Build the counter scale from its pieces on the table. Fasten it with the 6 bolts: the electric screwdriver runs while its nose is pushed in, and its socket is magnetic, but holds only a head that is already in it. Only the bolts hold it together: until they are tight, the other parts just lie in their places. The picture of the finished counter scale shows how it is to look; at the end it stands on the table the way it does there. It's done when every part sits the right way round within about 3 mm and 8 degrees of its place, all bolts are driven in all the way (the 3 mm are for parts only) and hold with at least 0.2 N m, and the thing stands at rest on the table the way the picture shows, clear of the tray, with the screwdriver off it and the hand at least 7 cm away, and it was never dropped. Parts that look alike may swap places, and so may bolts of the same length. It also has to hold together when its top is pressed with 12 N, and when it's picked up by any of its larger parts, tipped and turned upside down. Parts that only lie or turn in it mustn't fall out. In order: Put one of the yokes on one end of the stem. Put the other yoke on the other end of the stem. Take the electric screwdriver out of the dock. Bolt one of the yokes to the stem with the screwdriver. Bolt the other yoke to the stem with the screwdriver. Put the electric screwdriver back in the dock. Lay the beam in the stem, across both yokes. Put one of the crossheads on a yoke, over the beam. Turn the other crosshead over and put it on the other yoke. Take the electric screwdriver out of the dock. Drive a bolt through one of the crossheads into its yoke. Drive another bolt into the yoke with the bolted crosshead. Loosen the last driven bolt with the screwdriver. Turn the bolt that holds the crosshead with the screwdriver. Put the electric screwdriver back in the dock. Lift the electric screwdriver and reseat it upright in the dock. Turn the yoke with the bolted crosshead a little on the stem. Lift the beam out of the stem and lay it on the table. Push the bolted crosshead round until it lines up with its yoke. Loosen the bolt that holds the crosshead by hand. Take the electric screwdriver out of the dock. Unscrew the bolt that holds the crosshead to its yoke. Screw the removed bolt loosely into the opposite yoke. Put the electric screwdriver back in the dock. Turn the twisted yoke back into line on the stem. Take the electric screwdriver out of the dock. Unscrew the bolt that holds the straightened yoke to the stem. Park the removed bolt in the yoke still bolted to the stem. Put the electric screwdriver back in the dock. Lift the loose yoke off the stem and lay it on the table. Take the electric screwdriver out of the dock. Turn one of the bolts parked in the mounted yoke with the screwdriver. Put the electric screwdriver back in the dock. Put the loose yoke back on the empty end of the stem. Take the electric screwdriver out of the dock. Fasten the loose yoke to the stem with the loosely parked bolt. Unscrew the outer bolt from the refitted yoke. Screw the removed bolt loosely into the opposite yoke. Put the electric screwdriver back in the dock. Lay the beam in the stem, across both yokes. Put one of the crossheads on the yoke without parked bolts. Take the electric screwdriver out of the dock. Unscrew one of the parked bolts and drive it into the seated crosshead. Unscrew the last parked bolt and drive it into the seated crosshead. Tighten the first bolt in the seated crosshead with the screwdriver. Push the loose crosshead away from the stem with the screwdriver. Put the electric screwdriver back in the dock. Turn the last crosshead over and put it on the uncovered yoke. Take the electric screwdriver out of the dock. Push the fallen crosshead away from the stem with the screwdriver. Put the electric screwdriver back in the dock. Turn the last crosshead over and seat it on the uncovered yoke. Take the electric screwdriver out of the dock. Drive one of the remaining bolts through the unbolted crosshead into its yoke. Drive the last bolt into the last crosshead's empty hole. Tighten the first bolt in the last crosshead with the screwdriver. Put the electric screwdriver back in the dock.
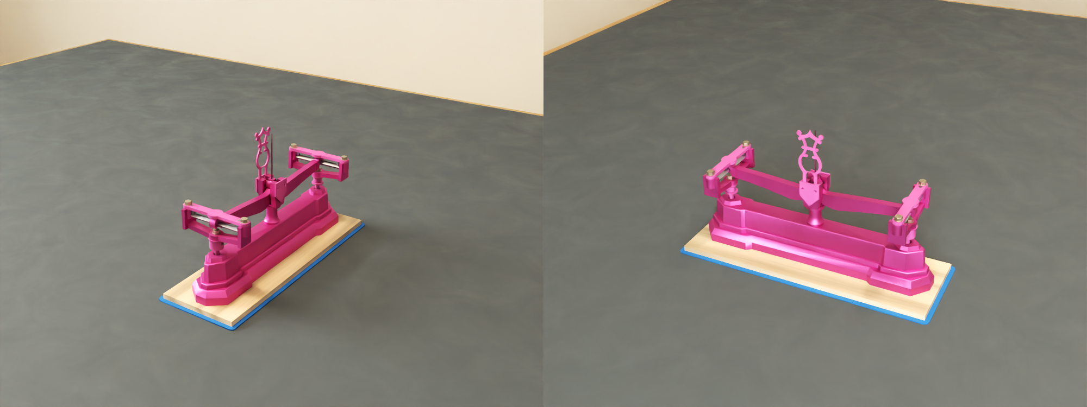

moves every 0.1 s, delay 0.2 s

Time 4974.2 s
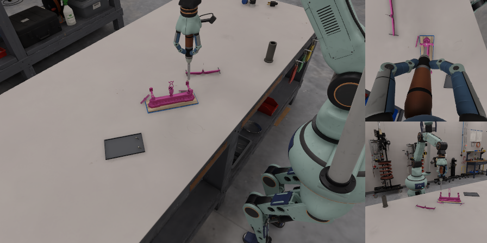C546 R503650482500600503475503403022t500475645i514507644m486506644e572555438

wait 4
R501499499m522481481
R503499495
R504499491
R504499487
R504499486
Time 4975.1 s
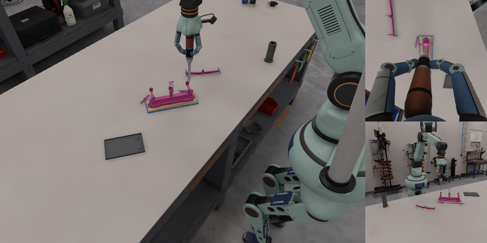C546 R504650480500600503475503403022t500475645i514507644m486506644e573554437

R504499488
R503500491
hold
hold
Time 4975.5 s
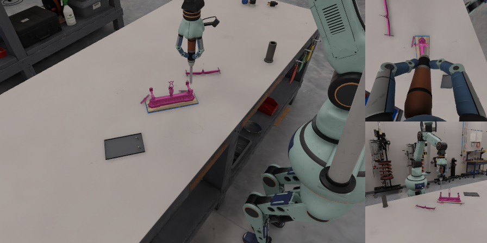C546 R505650475500600503475503403022t500475645i514507644m486506644e575552434

hold
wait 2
R500499499
hold
hold
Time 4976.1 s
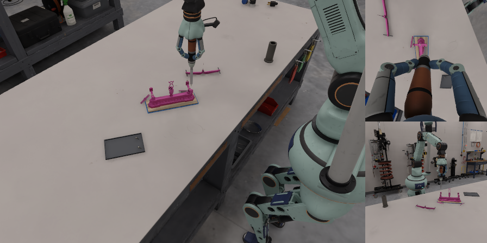C546 R505650474500600503475503403022t500475645i514507644m486506644e575552434

hold
hold
hold
hold
